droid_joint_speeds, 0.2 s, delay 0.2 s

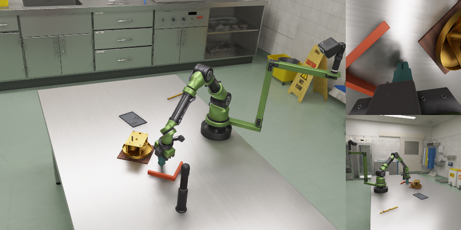R joints 14 41 -2 95 -31 62 2, 403 -159 16, -19 -17 -97, -39 -89 24, 2. Camera 1715 333 1079, -82 -28 -50, -36 93 7

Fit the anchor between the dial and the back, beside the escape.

[0.00, -0.06, 0.00, 0.00, -0.01, 0.07, -0.04, 1.00]
